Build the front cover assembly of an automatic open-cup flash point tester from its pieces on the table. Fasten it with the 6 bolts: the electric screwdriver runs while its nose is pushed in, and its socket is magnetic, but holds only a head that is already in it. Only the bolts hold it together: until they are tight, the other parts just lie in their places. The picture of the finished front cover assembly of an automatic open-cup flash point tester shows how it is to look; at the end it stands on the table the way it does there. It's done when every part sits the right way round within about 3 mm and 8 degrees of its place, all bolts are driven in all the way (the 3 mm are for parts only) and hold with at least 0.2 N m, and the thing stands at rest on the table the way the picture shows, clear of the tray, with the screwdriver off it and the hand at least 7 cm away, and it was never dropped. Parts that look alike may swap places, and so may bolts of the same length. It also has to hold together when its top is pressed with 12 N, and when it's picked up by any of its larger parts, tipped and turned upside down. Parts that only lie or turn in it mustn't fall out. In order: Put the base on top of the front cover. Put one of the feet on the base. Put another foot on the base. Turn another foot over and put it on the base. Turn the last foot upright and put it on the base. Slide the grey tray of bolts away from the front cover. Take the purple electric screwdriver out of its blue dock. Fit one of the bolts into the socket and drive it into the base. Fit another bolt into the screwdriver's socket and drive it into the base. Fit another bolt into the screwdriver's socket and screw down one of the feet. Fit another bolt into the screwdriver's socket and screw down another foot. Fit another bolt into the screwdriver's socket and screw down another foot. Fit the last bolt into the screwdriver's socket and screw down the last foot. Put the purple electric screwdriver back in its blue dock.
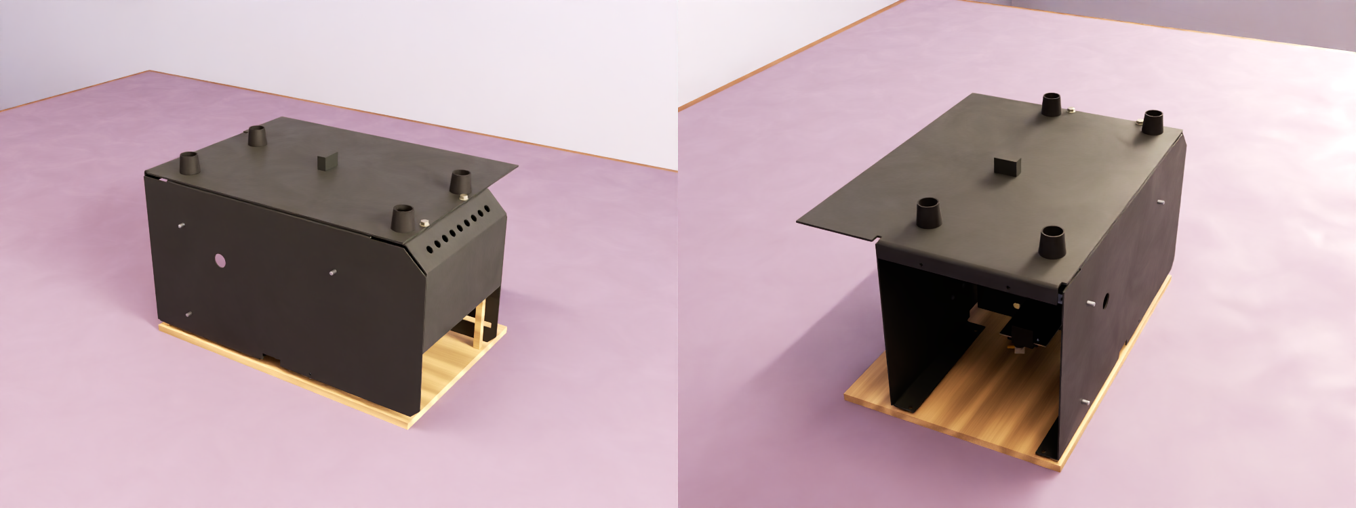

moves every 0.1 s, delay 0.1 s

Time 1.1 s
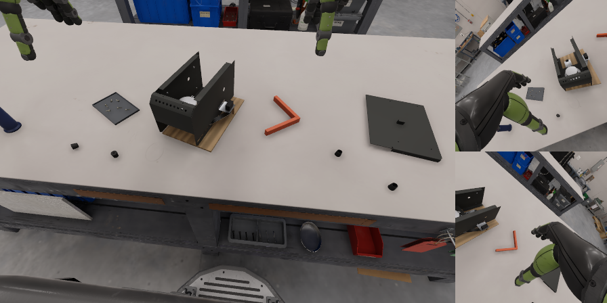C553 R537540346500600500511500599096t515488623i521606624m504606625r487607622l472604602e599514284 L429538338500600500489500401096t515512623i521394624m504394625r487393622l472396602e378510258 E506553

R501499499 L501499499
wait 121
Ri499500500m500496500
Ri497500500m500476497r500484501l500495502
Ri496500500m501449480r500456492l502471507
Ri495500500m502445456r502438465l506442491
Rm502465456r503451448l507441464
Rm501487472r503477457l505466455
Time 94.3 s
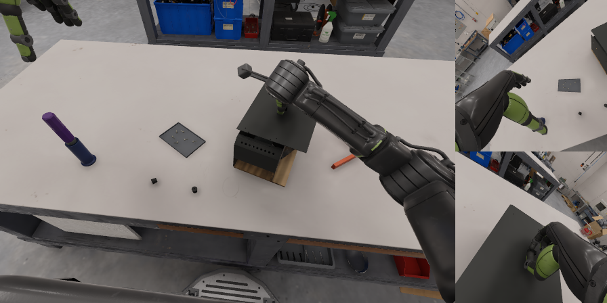C553 R541604368507599515551484585000t517536607i519554609m507545563r490543556l478542551e584582295 L429538338500600500489500401096t515512623i521394624m504394625r487393622l472396602e378510257 E506553

hold
hold
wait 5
R501500499500500500500
R501503499
R501504499500499500500
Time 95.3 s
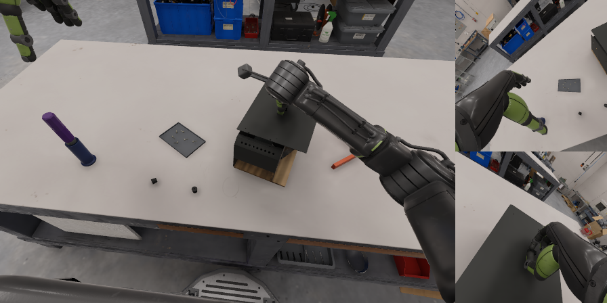C553 R541605368507599514551484585000t517536607i519554609m507545563r490543556l478542551e584583295 L429538338500600500489500401096t515512623i521394624m504394625r487393622l472396602e378510257 E506553

R501503499
R501503499500500500500
R501503499
R501503499
R501502498
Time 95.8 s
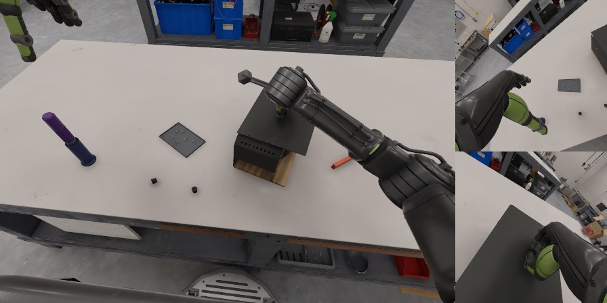C553 R541608368507599514550485585000t517536607i519554609m507545563r490543556l478542551e584584294 L429538338500600500489500401096t515512623i521394624m504394625r487393622l472396602e378510257 E506553

R501500498
hold
R500497499
hold
hold
hold
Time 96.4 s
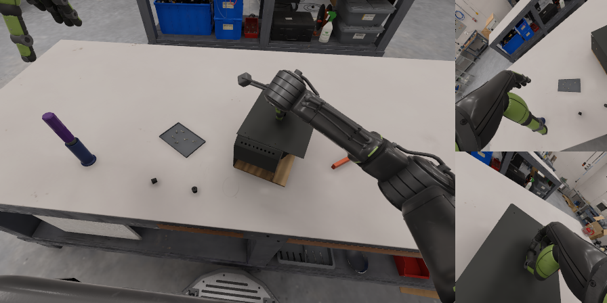C553 R541610368507599514550485585000t517536607i519554609m507545563r490543556l478542551e584585294 L429538338500600500489500401096t515512623i521394624m504394625r487393622l472396602e378510257 E506553

hold
hold
hold
hold
hold
hold
hold
hold
hold
hold
hold
hold
Ri504484488
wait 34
Rt502514491i503487490
R501498499t502511493i502489492
R501499498t502509494i502491493
R500499496t501508495i501492494
R500499495t501506496i500493495
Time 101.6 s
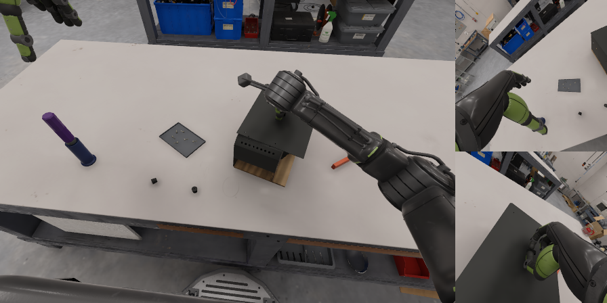C553 R541610368507599514550484585000t519536607i521553609m507545563r490543556l478542551e584585294 L429538338500600500489500401096t515512623i521394624m504394625r487393622l472396602e378510257 E506553

R500499495500499500500
R500499495t501505497i501494496
R499499495
R499499495
R500500495t501503499
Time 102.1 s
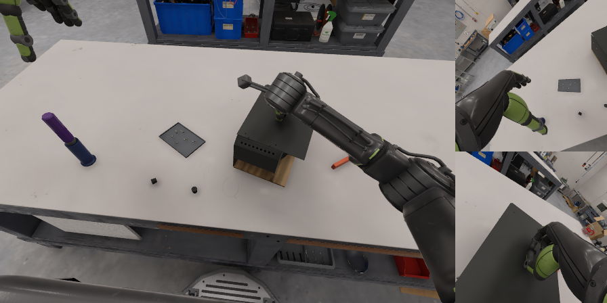C553 R540610367506599514550484585000t518537606i519556609m507545563r490543556l478542551e584585293 L429538338500600500489500401096t515512623i521394624m504394625r487393622l472396602e377510257 E506553

Rt501502499
R500499496
R499499497
R497500497
R497499497
Rt500501500
hold
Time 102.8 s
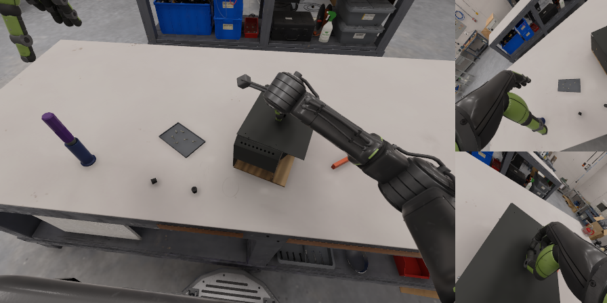C553 R540610367507599514550484585000t519537606i519556609m507545563r490543556l478542551e584585293 L429538338500600500489500401096t515512623i521394624m504394625r487393622l472396602e377510257 E506553

R500500496
R500499496
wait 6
Re468543486
Ri502492494
hold
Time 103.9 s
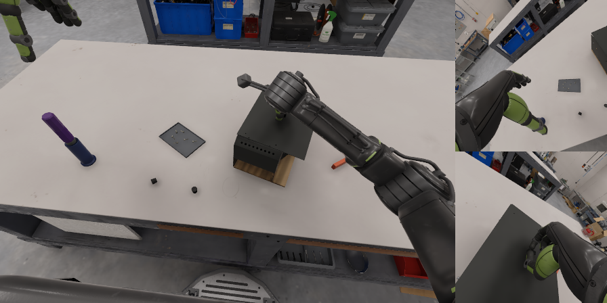C553 R540609367506599515549484585000t518537606i519555609m507545563r490543556l478542551e579592291 L429538338500600500489500401096t515512623i521394624m504394625r487393622l472396602e377510257 E506553

hold
hold
hold
R499501496
R500500496
hold
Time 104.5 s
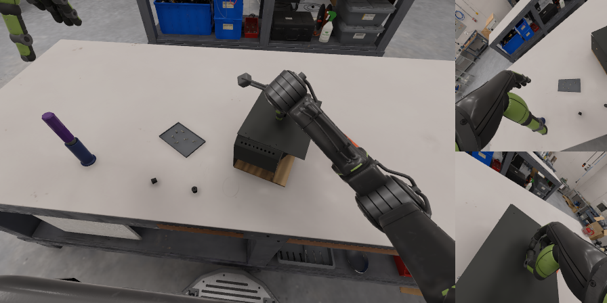C553 R540609367506599514550484585000t519537606i520556608m507545563r490543556l478542551e576596290 L429538338500600500489500401096t515512623i521394624m504394625r487393622l472396602e378510257 E506553

R501499495
hold
R500500496
R498499496t499502499i500493497
R497499497
R496500498
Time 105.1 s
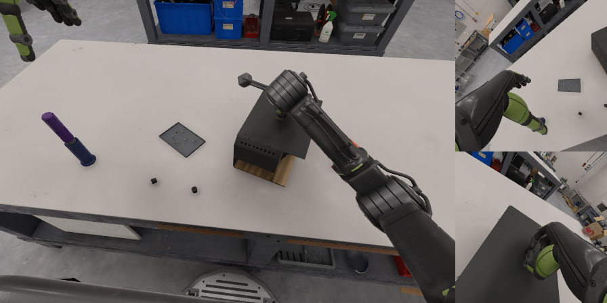C553 R541609366506599514550484585000t518538606i520556609m507545563r490543556l478542551e576596290 L429538338500600500489500401096t515512623i521394624m504394625r487393622l472396602e378510257 E506553

R497502498t500501499
R501499499500500500500
hold
hold
Rt500501500i500496498
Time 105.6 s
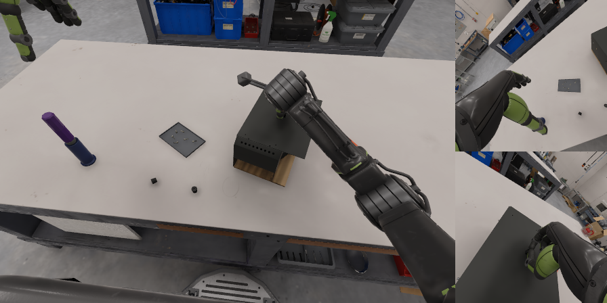C553 R540608367507599514550484585000t518539604i520551607m507545563r490543556l478542551e576595290 L429538338500600500489500401096t515512623i521394624m504394625r487393622l472396602e378510257 E506553

R501500499t500502500
hold
Ri501496498
hold
R502500498t501503500
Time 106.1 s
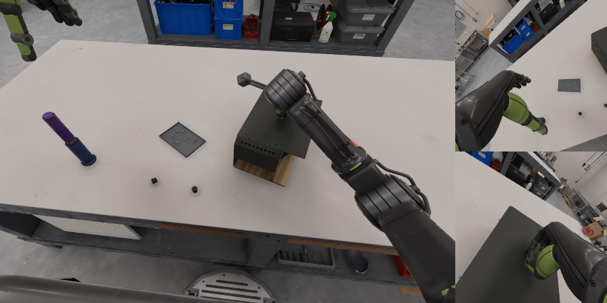C553 R540609367507599514550484585000t518539605i520550607m507545563r490543556l478542551e576595291 L429538338500600500489500401096t515512623i521394624m504394625r487393622l472396602e378510258 E506553

R502501498t500503499
R502501499
R501502500
hold
R501501499
hold
Re492508497
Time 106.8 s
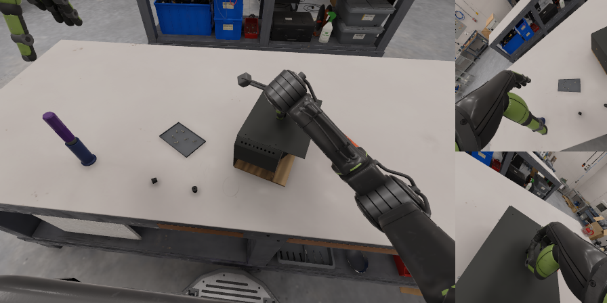C553 R541609367507599514550484585000t517540605i520550607m507545563r490543556l478542551e576596291 L429538338500600500489500401096t515512623i521394624m504394625r487393622l472396602e378510258 E506553

hold
hold
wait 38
Rt501500500i500500499m500500502r500499501l500499501
Rt500494502i499508501m500499506r500498505
Rt500491500i498515501m500497509r500499506l500498505
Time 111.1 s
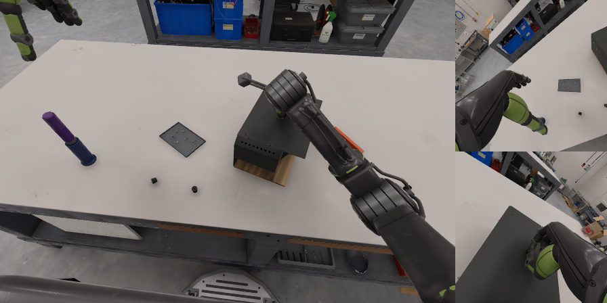C553 R541609367507599514550484585000t518539604i520551607m507545564r490543556l478541552e574597290 L429538338500600500489500401096t515512623i521394624m504394625r487393622l472396602e378510258 E506553

Rt500489502i498516501m500499508r500497507l501497506
Rt500491503i498513501m499500506r500499506l501498506
Rt500495501i499504500l500500504
hold
Rr500500501
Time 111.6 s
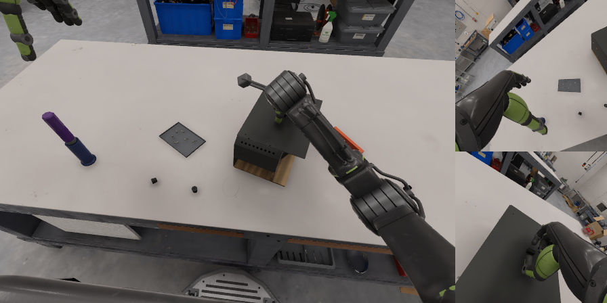C553 R541609367507599514550484585013t518527607i517568608m506543574r490541566l479539559e574598290 L429538338500600500489500401096t515512623i521394624m504394625r487393622l472396602e378510258 E506553

R501493499
R501486499
R504480496
R507479492
R513475487
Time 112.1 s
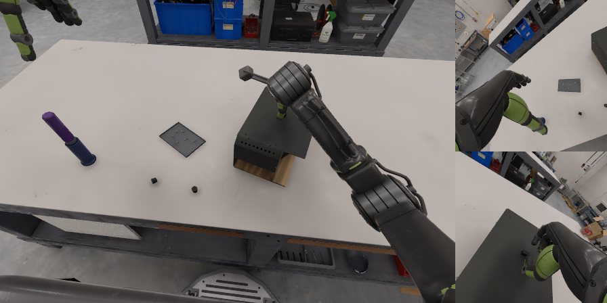C553 R542602366507599514550484585013t518527606i517567608m506543574r490540566l479539559e575595291 L429538338500600500489500401096t515512623i521394624m504394625r487393622l472396602e378510257 E506553

R517471482
R516475482
R512482486
R507490492
R503496497500501500500
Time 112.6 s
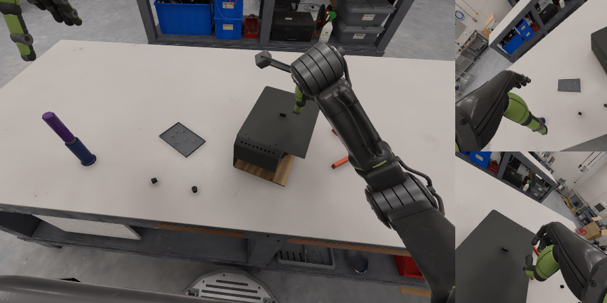C553 R548591359507599514550484585013t518527606i517567608m506543574r490540566l479539559e580593291 L429538338500600500489500401096t515512623i521394624m504394625r487393622l472396602e378510258 E506553

R501498499
hold
hold
hold
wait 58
R498504502499499501500
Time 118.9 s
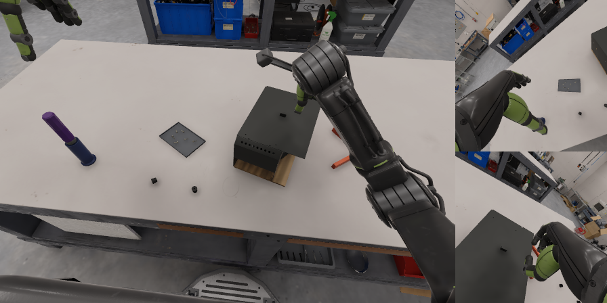C553 R548591358507599514551484585013t518527606i517567608m506543574r490540566l479539559e580593291 L429538338500600500489500401096t515512623i521394624m504394625r487393622l472396602e378510258 E506553

R492512506497497502500e497500501
R487521511495495502500
R484529514493494502500
R486530513493495502500
R490522509495496502500
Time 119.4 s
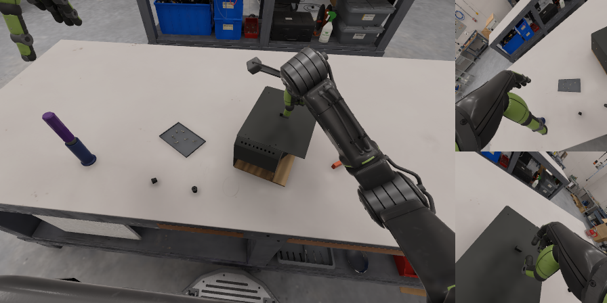C553 R542602364503600505545494589013t518527606i517567608m506543574r490540566l479539559e577594292 L429538338500600500489500401096t515512623i521394624m504394625r487393622l472396602e378510258 E506553

R495515504
R498511500
R500509499
R501509499
R501507500
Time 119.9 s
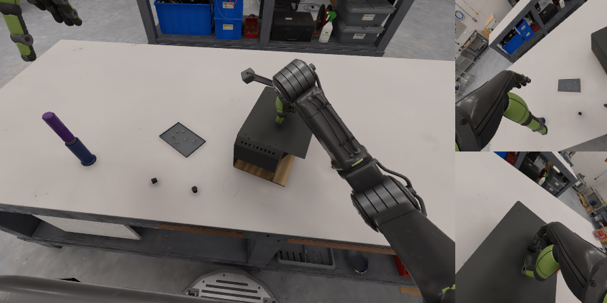C553 R540611366502600502542497591013t518527606i517567608m506543574r490540566l479539559e574597290 L429538338500600500489500401096t515512623i521394624m504394625r487393622l472396602e378510258 E506553

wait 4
Rt500501500
hold
R500499498
Rt500500501
R500499497
R500499497
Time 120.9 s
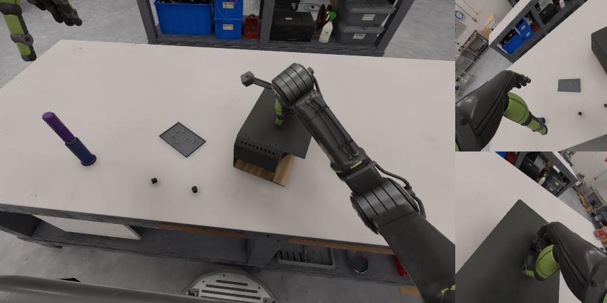C553 R540611366502600502542497591013t518528606i517567608m506543574r490540566l479539559e574597290 L429538338500600500489500401096t515512623i521394624m504394625r487393622l472396602e378510258 E506553

Rt500499500
R500499498
R500499497
hold
R501499497i500499500
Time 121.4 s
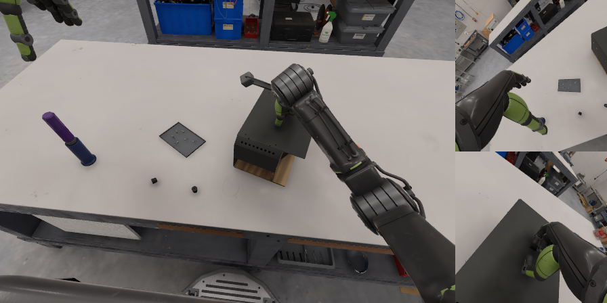C553 R539611365502600502542497590013t517527606i517568608m506543574r490540566l479539559e574597290 L429538338500600500489500401096t515512623i521394624m504394625r487393622l472396602e378510258 E506553

R500499497
Ri500498500
R500499497
Ri500497499
hold
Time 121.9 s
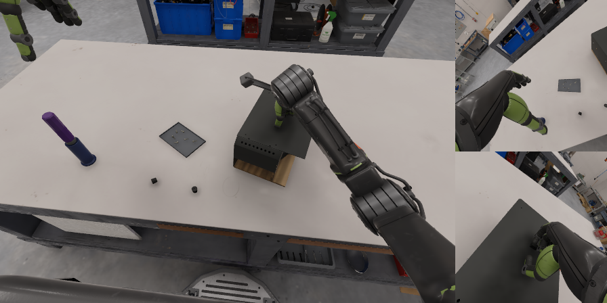C553 R539611364502600503543497590014t518527606i517569608m506543574r490540566l479539559e574598289 L429538338500600500489500401096t515512623i521394624m504394625r487393622l472396602e378510257 E506553

R500500497i501496499
R499499497i501495499
Ri501495498
hold
R500500497i501494498
Ri501493498
hold
hold
Ri501492497
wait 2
R499499497i501491497
Ri500495498
Rt500503499m501500499r500500499l500500499
R500497498t500505498i501493497m501500497r500500497l500500497
R501493500t500505498l501500497
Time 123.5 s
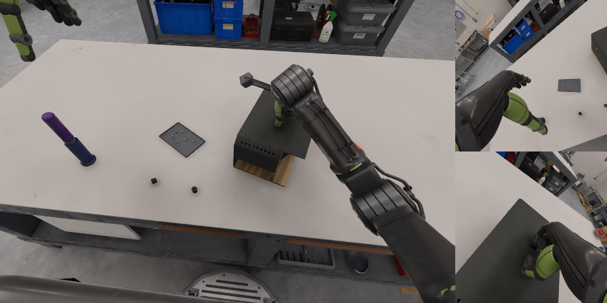C553 R539611364502600502543497590013t518528606i517569608m506543574r490540566l479539559e574598289 L429538338500600500489500401096t515512623i521394624m504394625r487393622l472396602e378510257 E506553

R502487501m500500497r500500497
R503481498t500496502i500499500m500500503r500500502l500500502
R507474492t500496502r500500502l500500502
R516466486m500500502
R520466482m500500501r500500501l500500501
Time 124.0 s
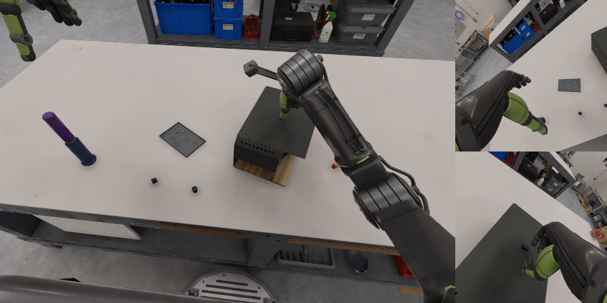C553 R541602363501600503542497590011t518528606i517566608m507543574r490540565l479539558e575595292 L429538338500600500489500401096t515512623i521394624m504394625r487393622l472396602e378510257 E506553

R518474484r500500501l500500501e515490501
R512483489
R506492494
hold
hold
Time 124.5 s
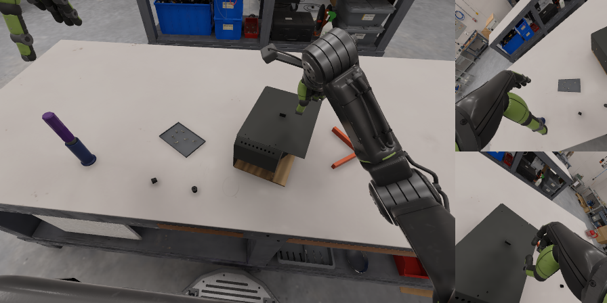C553 R547592357501600503542497590012t518528607i517566608m507543574r490540566l479539559e581591292 L429538338500600500489500401096t515512623i521394624m504394625r487393622l472396602e378510258 E506553

hold
hold
hold
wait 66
R507502497500499500500t500498500i500502500
R517507493500497500500
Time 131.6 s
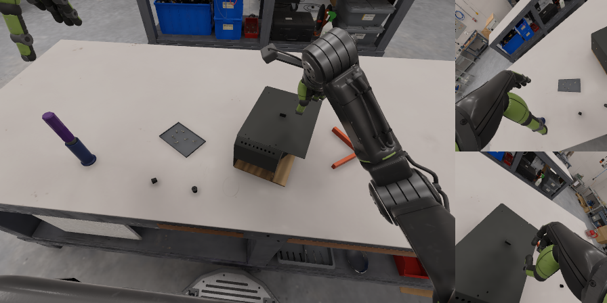C553 R549592356502600502542497591013t518527607i517567608m507543574r490540566l479539559e582591291 L429538338500600500489500401096t515512623i521394624m504394625r487393622l472396602e378510258 E506553

R529512488500494501500
R539515485500493501500
R544516484500492500500
R545517484500491500500
R545518484500491500500
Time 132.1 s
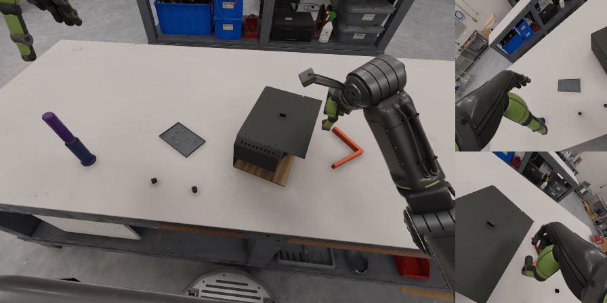C553 R566600350501600502531498595015t518526607i517568608m507543574r490540566l479539559e595596279 L429538338500600500489500401096t515512623i521394624m504394625r487393622l472396602e378510258 E506553

R545518483500492500500
R545517483500492500500
R545517482501491500500
R546519482501492500500
R545519482500492500500
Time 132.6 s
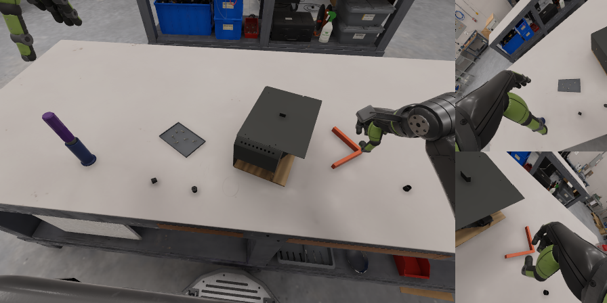C553 R593612340501600503513497599015t518526607i517568608m507543574r490540566l479539559e614596250 L429538338500600500489500401096t515512623i521394624m504394625r487393622l472396602e377510258 E506553

R545519482500492500500
R544519483500492500500
R544519483500491500500
R544519482500491500500
R545519482500492500500
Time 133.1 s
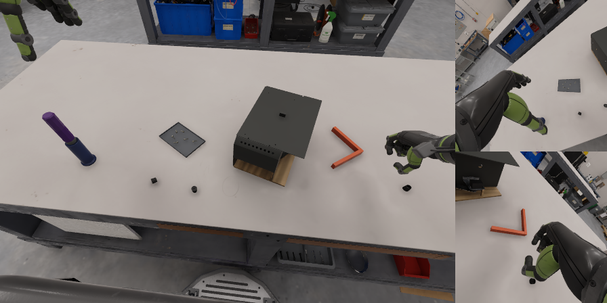C553 R615622332500600502497498600015t518526607i517568608m507543574r490540566l479539559e621591235 L429538338500600500489500401096t515512623i521394624m504394625r487393622l472396602e377510258 E506553

R544518483500492500500
R543520484500492500500
R541523485500491499500
R529524489500493499500
R512524496
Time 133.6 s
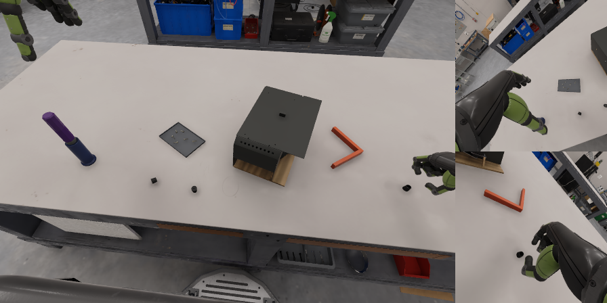C553 R639635323499600502481498598015t518526607i517568608m507543574r490540566l479539559e622589228 L429538338500600500489500401096t515512623i521394624m504394625r487393622l472396602e377510258 E506553

R500518501
R497508501
hold
hold
hold
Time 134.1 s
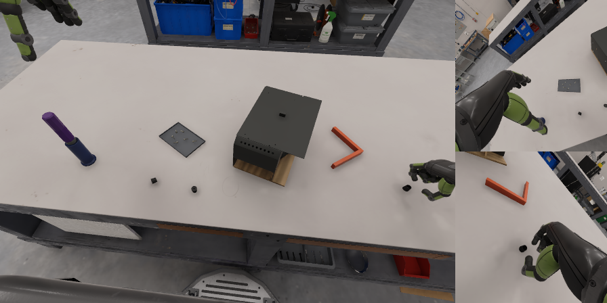C553 R639640323499600502480498598015t518526607i517568608m507543574r490540566l479539559e621591229 L429538338500600500489500401096t515512623i521394624m504394625r487393622l472396602e377510258 E506553

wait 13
R500500500
R497506504
R494513507501499500500
R495516506
R497515503
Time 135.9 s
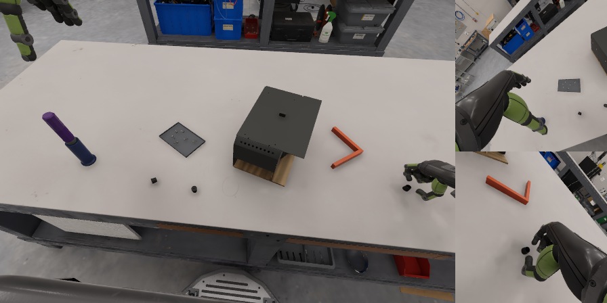C553 R638645325499600503480497598015t518526607i517568608m507543574r490540566l479539559e619594231 L429538338500600500489500401096t515512623i521394624m504394625r487393622l472396602e377510258 E506553

R499511500
R499507499
R499503500
hold
hold
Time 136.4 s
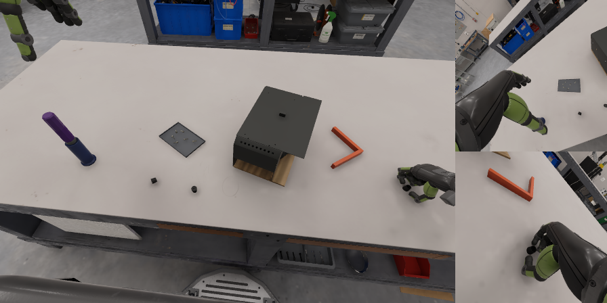C553 R637649326499600503480497598015t518526607i517568608m507543574r490540566l479539559e618596232 L429538338500600500489500401096t515512623i521394624m504394625r487393622l472396602e377510258 E506553

R500499499t500505500i500495500
hold
Ri501495500
Rt500502500i501495500
Ri501495500
Rt500501500i500495500
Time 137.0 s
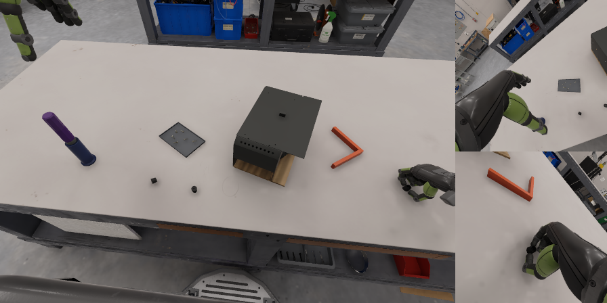C553 R638649325499600503480497598006t518531607i518562608m507543574r490540566l479539559e618596232 L429538338500600500489500401096t515512623i521394624m504394625r487393622l472396602e377510258 E506553

Rt500503500i500497500
Rt500500499i500499499
Rt501503498i501497498m500500497r500500498l500500498
Ri501496497r500500497
Rt500505498i501495498m500500497l501500497
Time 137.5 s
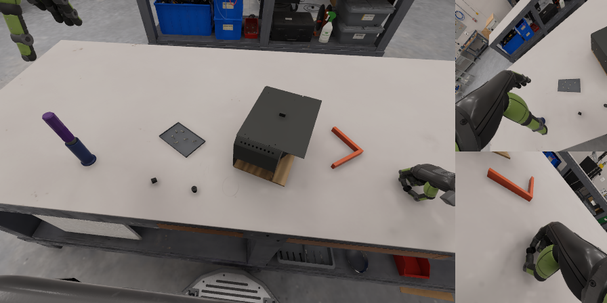C553 R638649325499600503480497598005t518532606i518559608m507543573r490540565l479539558e618596232 L429538338500600500489500401096t515512623i521394624m504394625r487393622l472396602e377510258 E506553

Rm500500497r500500497
Ri501494498m500500497r500500497l501500498
R499495500m500500497l500500498
R499490500m500500497r500500497l500500498
R499488500m500500497l500500498
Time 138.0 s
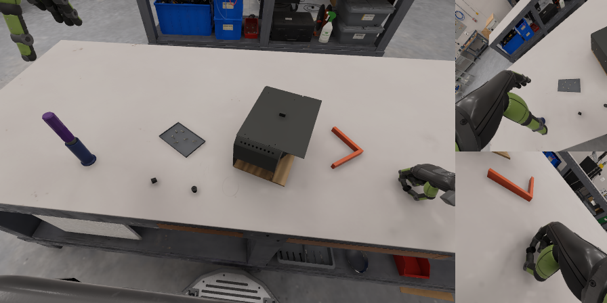C553 R637648326499600503480497598004t518532607i519559608m507543568r490540561l479539555e619595231 L429538338500600500489500401096t515512623i521394624m504394625r487393622l472396602e377510258 E506553

R499489500m500500497r500501497l500500498
R499493499m500500497l500501498
Rr500501498
Rm500501498r500501498l500501499
R500499500l500501499
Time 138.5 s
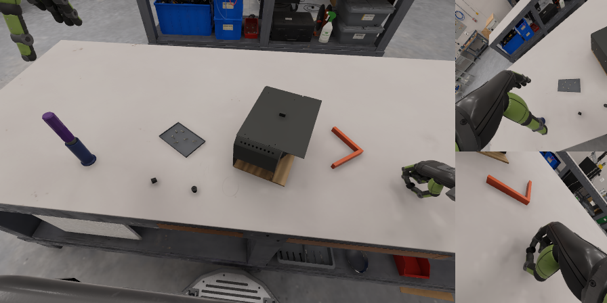C553 R637644326500600503480497598004t518532607i519559608m507544564r490541557l479540552e619594231 L429538338500600500489500401096t515512623i521394624m504394625r487393622l472396602e377510258 E506553

Rm500501499r500501499
Rm500501499r499501499l500501499
hold
hold
Rr500501500
hold
hold
Ri501494497
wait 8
R497496501500501500500
R491489505500503500500
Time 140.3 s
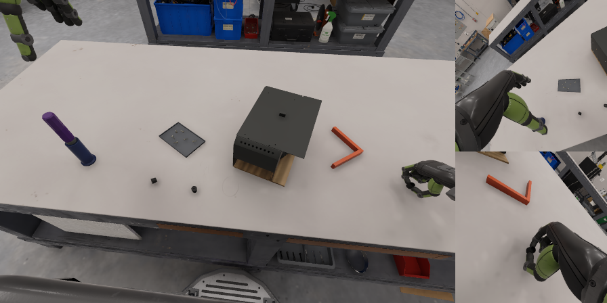C553 R637644326499600503480497598005t518532607i519559608m507545562r490543556l478542551e619594231 L429538338500600500489500401096t515512623i521394624m504394625r487393622l472396602e377510258 E506553

R484481511500505500500
R476472517500507500500
R471466520500508500500
R469464520500509500500
R470465520500509500500
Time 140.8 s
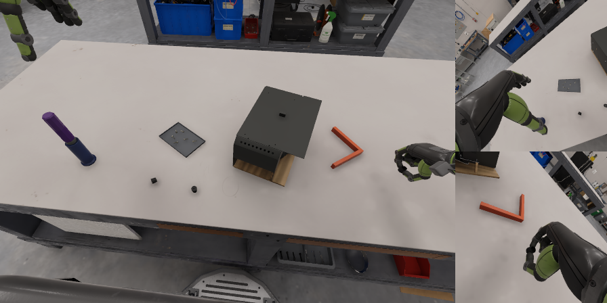C553 R624629335500600503494497600005t518532607i519559608m507545562r490543556l478542551e620592235 L429538338500600500489500401096t515512623i521394624m504394625r487393622l472396602e377510258 E506553

R470466520500509500500
R470466520500509500500
R470466521500509500500
R470467522500509500500
R467470522500510500500
